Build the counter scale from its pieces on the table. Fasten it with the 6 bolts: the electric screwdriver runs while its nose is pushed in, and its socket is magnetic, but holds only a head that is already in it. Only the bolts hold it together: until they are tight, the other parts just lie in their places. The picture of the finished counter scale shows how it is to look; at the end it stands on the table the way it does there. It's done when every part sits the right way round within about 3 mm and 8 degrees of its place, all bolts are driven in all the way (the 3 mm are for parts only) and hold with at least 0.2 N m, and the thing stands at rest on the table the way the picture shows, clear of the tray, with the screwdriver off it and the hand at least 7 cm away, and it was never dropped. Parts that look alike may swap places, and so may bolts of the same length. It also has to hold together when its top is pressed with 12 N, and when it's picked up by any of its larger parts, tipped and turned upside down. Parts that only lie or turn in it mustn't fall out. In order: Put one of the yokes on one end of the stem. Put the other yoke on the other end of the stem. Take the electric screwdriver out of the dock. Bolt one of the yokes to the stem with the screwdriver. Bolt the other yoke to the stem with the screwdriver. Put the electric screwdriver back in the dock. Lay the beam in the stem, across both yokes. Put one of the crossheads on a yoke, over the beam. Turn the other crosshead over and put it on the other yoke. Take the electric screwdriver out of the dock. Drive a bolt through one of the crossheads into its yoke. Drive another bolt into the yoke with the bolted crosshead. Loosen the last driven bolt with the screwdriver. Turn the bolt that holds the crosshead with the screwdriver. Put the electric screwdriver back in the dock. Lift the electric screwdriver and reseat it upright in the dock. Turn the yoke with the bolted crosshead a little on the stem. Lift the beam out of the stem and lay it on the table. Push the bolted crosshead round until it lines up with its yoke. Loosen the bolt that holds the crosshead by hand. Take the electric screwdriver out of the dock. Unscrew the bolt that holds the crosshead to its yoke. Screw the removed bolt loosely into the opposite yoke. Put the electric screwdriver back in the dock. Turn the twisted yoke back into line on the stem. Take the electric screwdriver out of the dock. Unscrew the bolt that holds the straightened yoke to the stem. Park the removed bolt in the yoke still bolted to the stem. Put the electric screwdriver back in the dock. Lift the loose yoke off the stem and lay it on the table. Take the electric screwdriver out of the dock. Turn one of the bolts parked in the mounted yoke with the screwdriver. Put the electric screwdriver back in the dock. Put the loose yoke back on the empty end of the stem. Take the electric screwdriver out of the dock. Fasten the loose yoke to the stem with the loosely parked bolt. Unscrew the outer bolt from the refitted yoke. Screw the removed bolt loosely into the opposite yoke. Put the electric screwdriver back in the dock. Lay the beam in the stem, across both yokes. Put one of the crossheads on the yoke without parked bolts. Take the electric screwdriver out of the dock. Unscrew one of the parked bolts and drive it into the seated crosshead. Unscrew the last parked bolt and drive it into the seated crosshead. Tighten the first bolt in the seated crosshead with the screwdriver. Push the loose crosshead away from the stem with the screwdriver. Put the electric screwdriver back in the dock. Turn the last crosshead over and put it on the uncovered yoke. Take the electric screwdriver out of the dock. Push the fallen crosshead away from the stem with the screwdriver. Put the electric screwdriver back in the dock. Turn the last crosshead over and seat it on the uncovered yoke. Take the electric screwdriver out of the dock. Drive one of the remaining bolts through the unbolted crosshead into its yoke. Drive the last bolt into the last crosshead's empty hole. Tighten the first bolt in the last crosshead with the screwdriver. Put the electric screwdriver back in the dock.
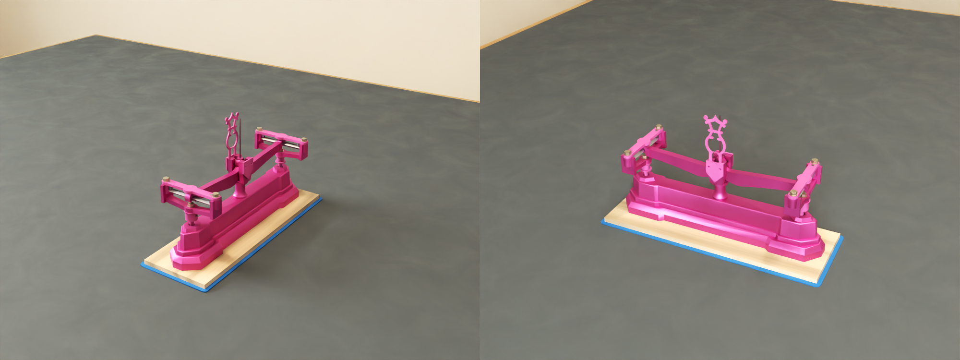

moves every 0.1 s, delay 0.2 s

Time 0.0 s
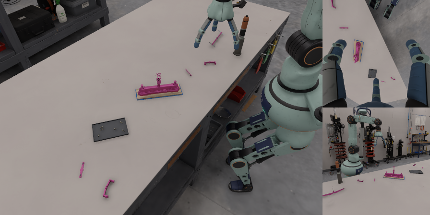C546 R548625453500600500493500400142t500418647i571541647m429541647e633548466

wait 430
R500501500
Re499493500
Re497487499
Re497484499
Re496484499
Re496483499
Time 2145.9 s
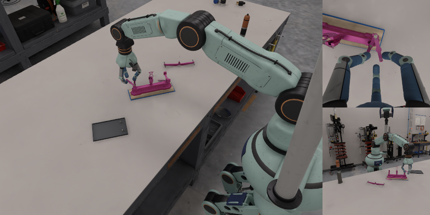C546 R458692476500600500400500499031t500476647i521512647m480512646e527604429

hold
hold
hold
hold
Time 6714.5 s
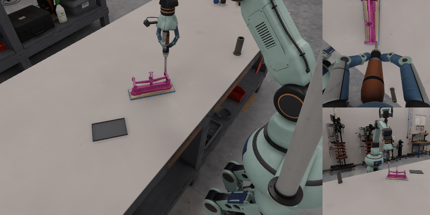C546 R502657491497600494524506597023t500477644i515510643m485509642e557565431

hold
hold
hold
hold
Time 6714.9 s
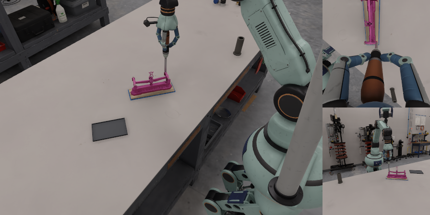C546 R502657491497600494524506597023t500477644i515510643m485509642e557565431

hold
hold
hold
Rm530489479
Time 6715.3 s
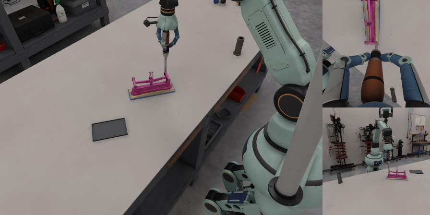C546 R502657491497600494524506597023t500477644i515510643m485509642e557565431

hold
hold
hold
Ri470487476
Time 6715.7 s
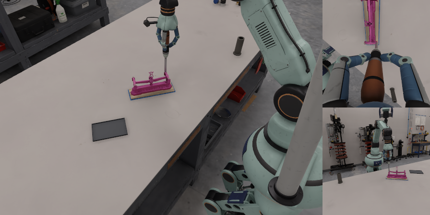C546 R502657491497600494524506597023t500477644i515510643m485510642e557565431

hold
hold
Ri469487476
hold
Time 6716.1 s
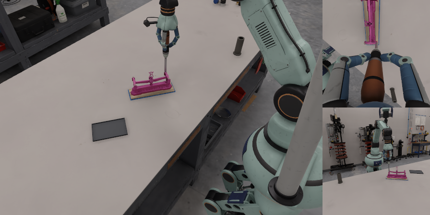C546 R502657491497600494524506597023t500478644i516510643m485510642e557565431

hold
hold
Rt500518491
hold
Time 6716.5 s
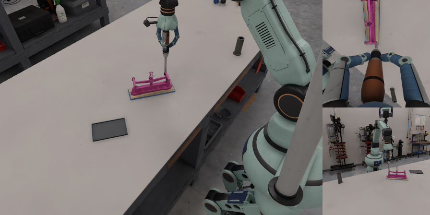C546 R502657491497600494524506597023t500478644i516510643m485510642e557565431

R500498500m529488478
R500497500
R500495500
R500492500
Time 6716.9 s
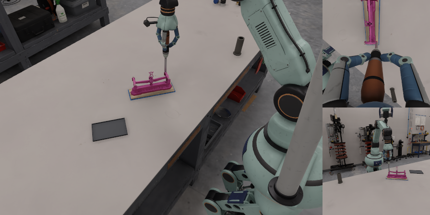C546 R502657491497600494524506597023t500477644i515510643m485510642e557565431

R501491498
R502490496
R504491489
R506494481
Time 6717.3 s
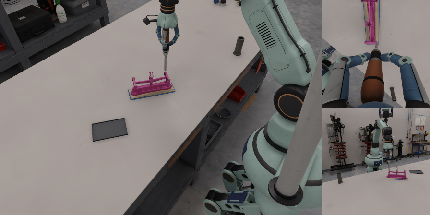C546 R502654491497600495524506597023t500477644i515510643m485510642e558564430

R507498476501500500500
R507503474
R507504478
R506503485500501499500
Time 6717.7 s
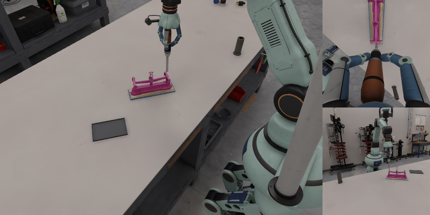C546 R505652483497600496524505597023t500477644i515510643m485510642e561557423

R503502492
hold
hold
hold
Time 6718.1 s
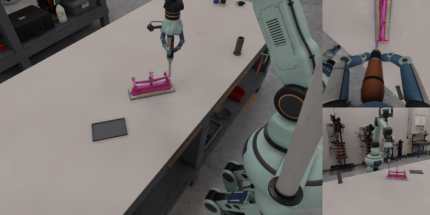C546 R507654477497600496525505597023t500477644i515510643m485509642e562555421

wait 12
Rt500518492
hold
Ri469487475
Rt500518491
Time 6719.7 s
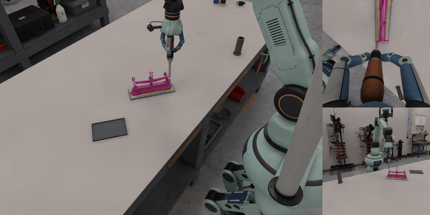C546 R507654477498600496525505597023t500477645i515510643m485509642e562555421

hold
Ri469487476
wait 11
Rm530489479
hold
hold
hold
hold
hold
hold
R500500499
R500501498
R499501497
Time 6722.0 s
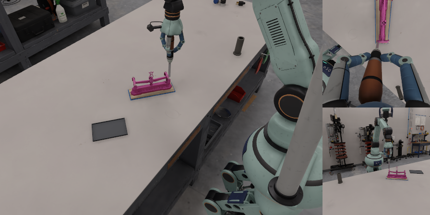C546 R507654477498600496525505597023t500477645i515510642m485509642e562555421

R499501497
R499502498
R500503499
R500504499
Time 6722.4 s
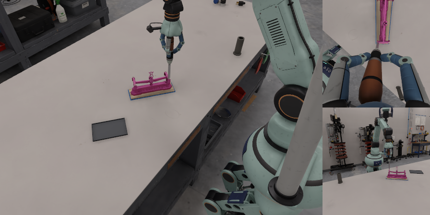C546 R507655476498600496525505597023t500477645i515510642m485509642e562555421

R500504500
R500499500
hold
hold
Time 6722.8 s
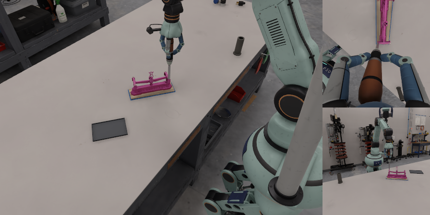C546 R507656476498600496525505597023t500477645i515510642m485509642e561555421

hold
hold
hold
hold
